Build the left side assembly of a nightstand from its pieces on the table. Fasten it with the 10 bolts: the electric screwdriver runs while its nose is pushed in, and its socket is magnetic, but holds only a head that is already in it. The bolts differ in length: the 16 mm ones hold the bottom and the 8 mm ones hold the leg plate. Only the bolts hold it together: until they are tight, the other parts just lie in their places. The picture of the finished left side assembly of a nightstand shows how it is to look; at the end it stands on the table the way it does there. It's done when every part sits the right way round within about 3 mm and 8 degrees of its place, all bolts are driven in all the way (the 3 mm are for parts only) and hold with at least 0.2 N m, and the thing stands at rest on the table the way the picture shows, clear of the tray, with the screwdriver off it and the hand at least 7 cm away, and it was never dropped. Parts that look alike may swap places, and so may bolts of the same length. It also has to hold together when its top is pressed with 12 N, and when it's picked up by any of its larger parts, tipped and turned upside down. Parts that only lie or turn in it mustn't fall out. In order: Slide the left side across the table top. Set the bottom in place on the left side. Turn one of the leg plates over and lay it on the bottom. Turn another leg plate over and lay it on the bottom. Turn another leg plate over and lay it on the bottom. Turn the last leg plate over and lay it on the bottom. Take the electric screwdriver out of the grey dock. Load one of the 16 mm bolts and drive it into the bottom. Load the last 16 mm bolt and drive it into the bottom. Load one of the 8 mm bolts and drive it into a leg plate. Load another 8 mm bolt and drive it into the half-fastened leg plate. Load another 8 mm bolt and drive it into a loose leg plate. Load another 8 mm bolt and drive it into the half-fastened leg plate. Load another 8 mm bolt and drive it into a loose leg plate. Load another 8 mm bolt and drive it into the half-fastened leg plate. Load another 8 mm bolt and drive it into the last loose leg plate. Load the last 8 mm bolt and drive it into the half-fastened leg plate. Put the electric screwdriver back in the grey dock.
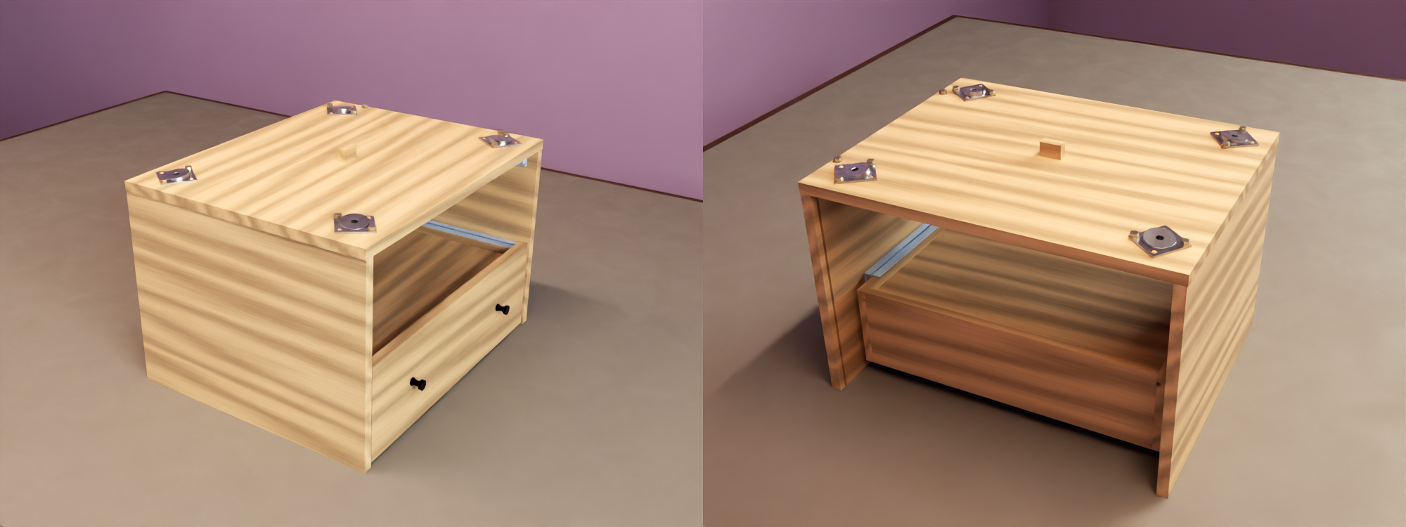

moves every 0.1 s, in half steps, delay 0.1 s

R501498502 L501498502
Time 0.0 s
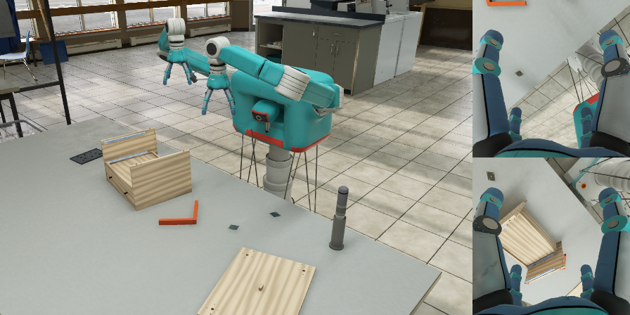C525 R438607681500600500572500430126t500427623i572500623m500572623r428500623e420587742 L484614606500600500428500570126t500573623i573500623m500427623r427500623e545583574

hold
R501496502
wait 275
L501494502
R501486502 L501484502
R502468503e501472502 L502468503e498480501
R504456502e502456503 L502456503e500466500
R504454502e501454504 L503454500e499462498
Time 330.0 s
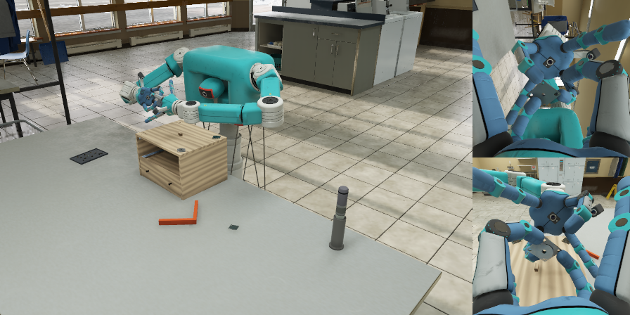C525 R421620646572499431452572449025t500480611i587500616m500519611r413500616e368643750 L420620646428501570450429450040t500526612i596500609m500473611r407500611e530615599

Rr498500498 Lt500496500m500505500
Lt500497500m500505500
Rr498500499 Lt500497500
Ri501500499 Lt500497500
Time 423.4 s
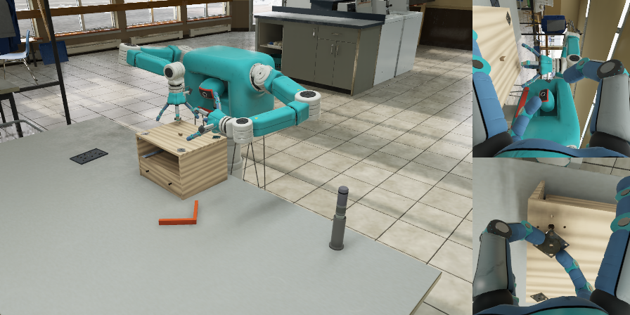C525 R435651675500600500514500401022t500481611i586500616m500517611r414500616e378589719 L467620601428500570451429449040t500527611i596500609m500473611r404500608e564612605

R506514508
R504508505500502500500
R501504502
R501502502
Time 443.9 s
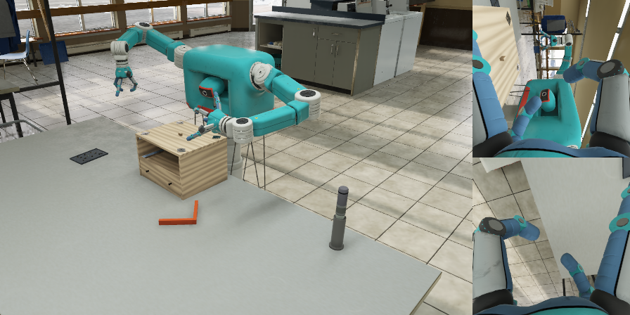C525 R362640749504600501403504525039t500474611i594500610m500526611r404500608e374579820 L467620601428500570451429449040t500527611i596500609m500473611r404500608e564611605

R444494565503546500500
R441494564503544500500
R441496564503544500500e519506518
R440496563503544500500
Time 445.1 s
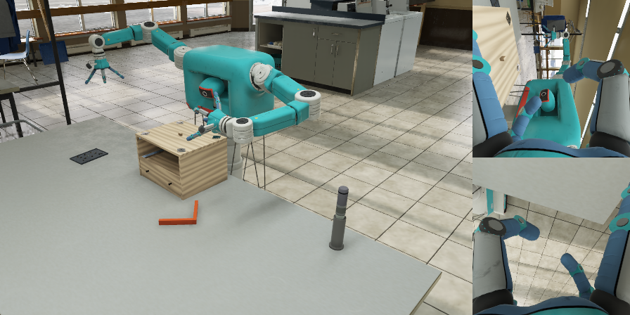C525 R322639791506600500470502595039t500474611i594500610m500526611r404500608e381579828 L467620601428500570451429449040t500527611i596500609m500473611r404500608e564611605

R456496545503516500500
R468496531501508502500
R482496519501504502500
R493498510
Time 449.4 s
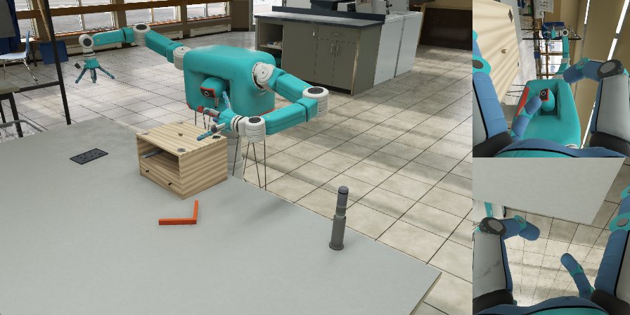C525 R308639793506600501478500597039t500474611i594500610m500526611r404500608e373581819 L475620602425500566454429446040t500527611i596500609m500473611r404500608e573610611

R487498420500488500500e470504453 L562498496500488500500 B479502566
R493498430500490500500 L553498499500490500500 B478503574
R501496447498492501500 L542496502498494501500 B479504575
R504498471 L523498502500496500500 B482506572
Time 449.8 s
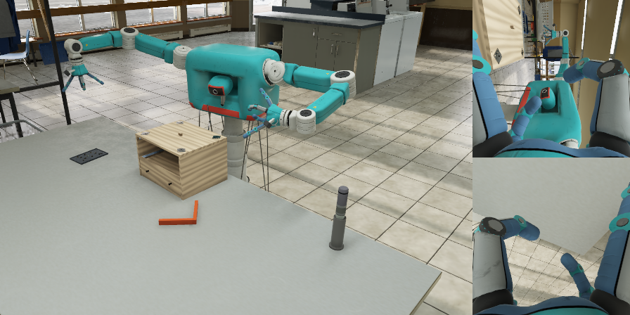C525 R305639756506600503455500590039t500474611i594500610m500526611r404500608e360583798 L512620609411500546468429437040t500527611i596500609m500473611r404500608e603602640

R504498494 L504498498500500500500 B486507564
R501498525500504500500 L482498492500506500500 B491508548
R498498565500510500500 L457496488500510500500 B496509531
R497498575500512500500 L449496485500510500500 B499510525
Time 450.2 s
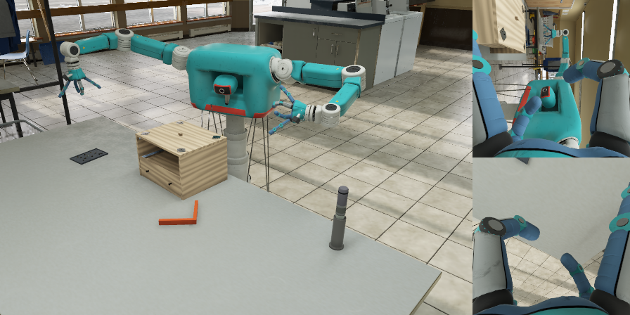C525 R309639734505600503443500582039t500474611i594500610m500526611r404500608e356583785 L534620618406500533476429434040t500527611i596500609m500473611r404500608e619602662

R500498552500508500500 L465498488500508500500 B499510532
R504496505500500500500 L500496500500502500500 B498511546
R508496462500494500500 L531496508500494500500 B497512559
R512496438500490500500 L546498513500490500500 B497513570
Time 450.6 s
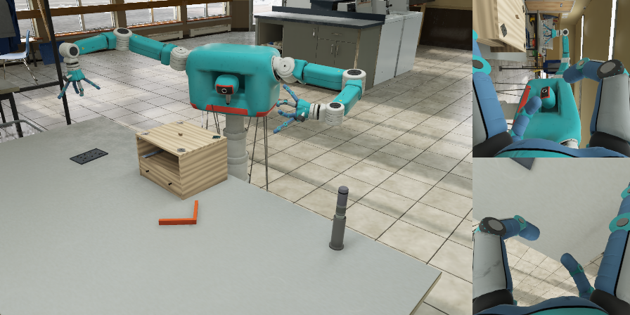C525 R310639726505600503439500579039t500474611i594500610m500526611r404500608e355581782 L542620623404500528480429432040t500527611i596500609m500473611r404500608e622607668

R516498436500490500500 L546498517500490500500 B497514577
R518498449500492500500 L539498516500492500500 B497515578
R514496475 L521496510e503476514 B498517573
R506496502500500500500e502494502 L504496500 B499519564
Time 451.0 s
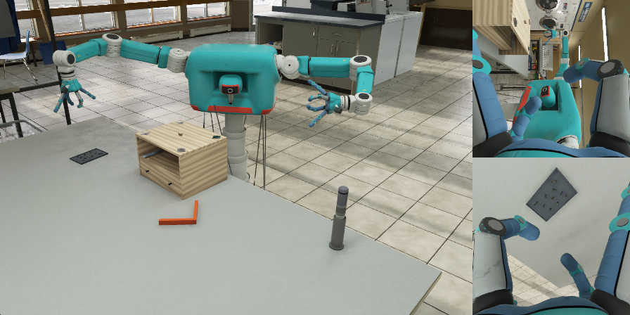C525 R323639681504600504420501561039t500474611i594500610m500526611r404500608e350583748 L573620640400500502498429429040t500527611i596500609m500473611r404500608e637601703

R494498530500506500500 L488496484500506500500 B499521548
R477496561500510500500 L471496473500510500500 B500522531
R466500584500514500500 L454498465500514500500 B501523516
R468498579500514500500 L454498459500514500500
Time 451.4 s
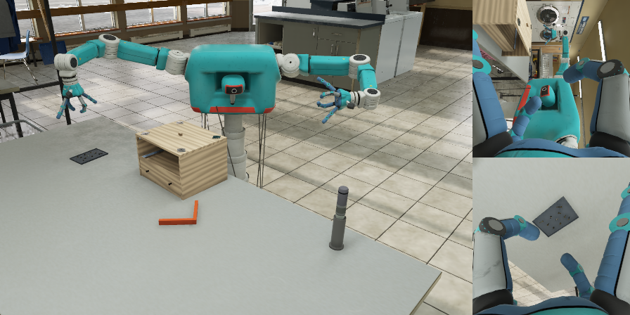C525 R329639668504600505416500554039t500474611i594500610m500526611r404500608e351582733 L582620647400500495504429430040t500527611i596500609m500473611r404500608e641603720

R472498572500512500500 L457498465500512500500
R480496552500508500500 L472494479500508500500
R491496527500504500500 L487496491
R497496510 L494498495
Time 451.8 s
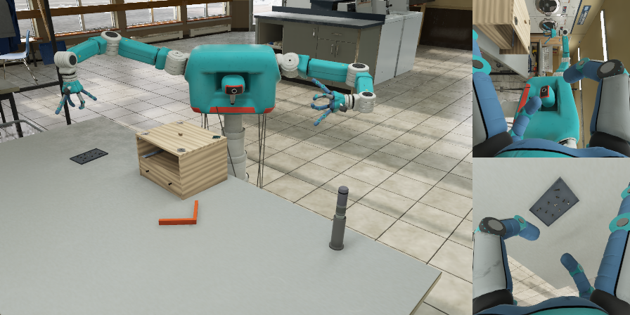C525 R324639681504600505421500561039t500474611i594500610m500526611r404500608e351580744 L574619640400500503498429429040t500527611i596500609m500473611r404500608e637610710

R497496506
L498496500
hold
hold
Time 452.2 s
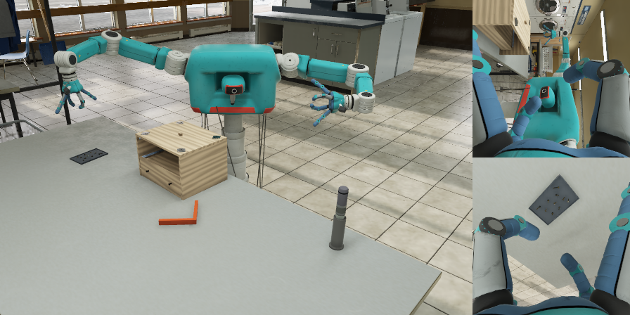C525 R323639682504600505421500561039t500474611i594500610m500526611r404500608e351580745 L573620640400500503498429429040t500527611i596500609m500473611r404500608e637610709

B500500500
R500498502
L502496504
R500496500
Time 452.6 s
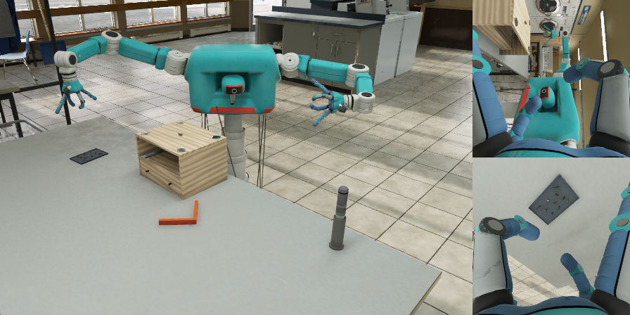C525 R323639682504600505421500561039t500474611i594500610m500526611r404500608e351580745 L573620639400500503498429429040t500527611i596500609m500473611r404500608e637611709

R500496498
R500498498
R498506500
R494516501t500497500m500503500
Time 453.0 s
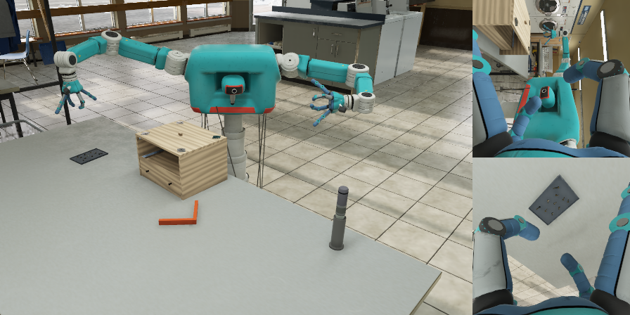C525 R323639682504600505421500561039t500474611i594500610m500526611r404500608e351580745 L573620640400500503498429429040t500527611i596500609m500473611r404500608e637610709

R488532499
R482548496t500496500m500504500
R480562496t500496502m500505502
R478572496t500497501i502500498
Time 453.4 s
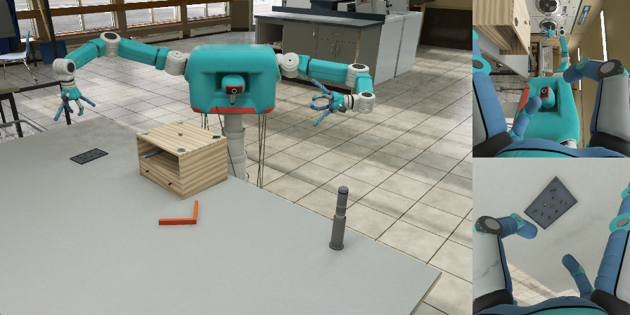C525 R320648681504600505421500561046t500470611i594500610m500529611r404500608e350581742 L573620640400500503498429429040t500527611i596500609m500473611r404500608e637610709

R478576496t500495504m500506504
R480576496m500505505
R482576496t500496504m500505504
R484574496i503500497
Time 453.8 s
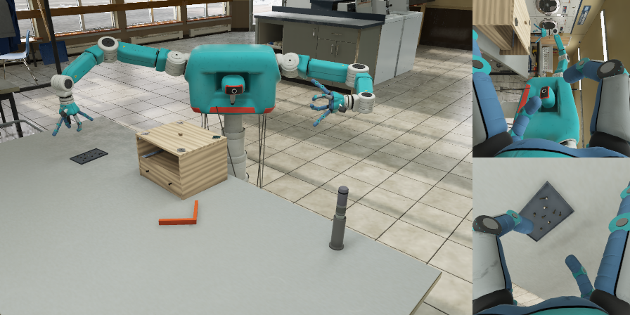C525 R316665680504600505421500561057t500465616i594500610m500536616r404500608e349586736 L573620640400500503498429429040t500527611i596500609m500473611r404500608e637610709

R488564497m500501501
R492552499
R496536502
R498522502t500499501
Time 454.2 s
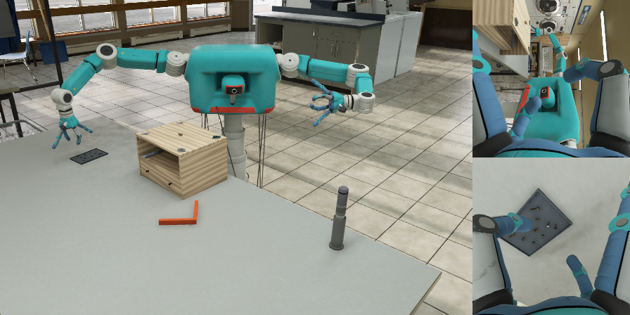C525 R314678679504600505421500561061t500463617i594500610m500538618r404500608e349592729 L573620639400500503498429429040t500527611i596500609m500473611r404500608e637610709

hold
R500500502
hold
hold
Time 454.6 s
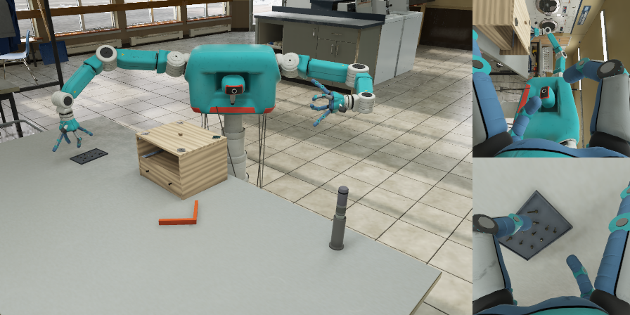C525 R313682679504600505421500561062t500462618i594500610m500538618r404500608e349594728 L573620640400500503498429429040t500527611i596500609m500473611r404500608e637610709

hold
R500496504 L498498500
hold
R500496502 L500496502
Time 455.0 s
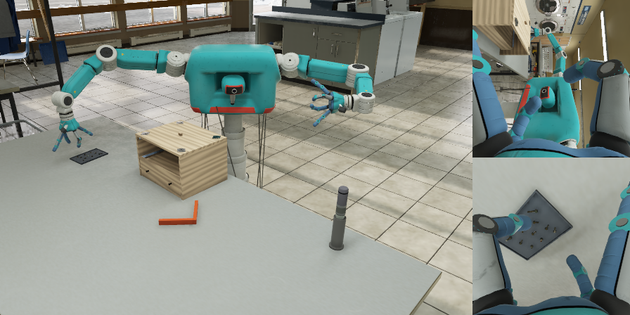C525 R313681679504600505421500561062t500462618i594500610m500538618r404500608e349594728 L573620639400500503498429429040t500527611i596500609m500473611r404500608e637611709

hold
hold
hold
hold
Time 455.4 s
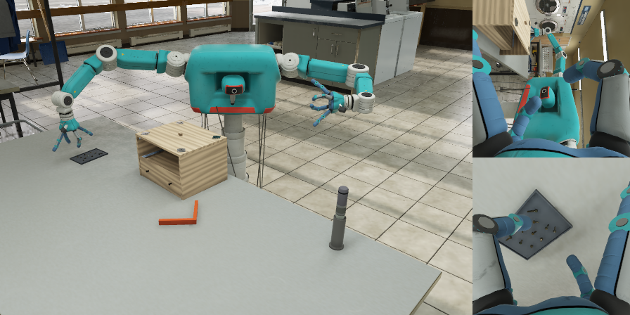C525 R313681679504600505421500561062t500462618i594500610m500538618r404500608e349594728 L573620640400500503498429429040t500527611i596500609m500473611r404500608e637611709

hold
hold
hold
hold
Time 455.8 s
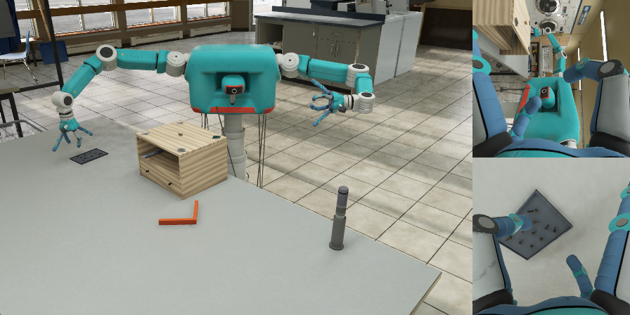C525 R313681679504600505421500561062t500462618i594500610m500538618r404500608e349594728 L573620640400500503498429429040t500527611i596500609m500473611r404500608e637611709

R500502500
R496510498
R493524493
R489540487
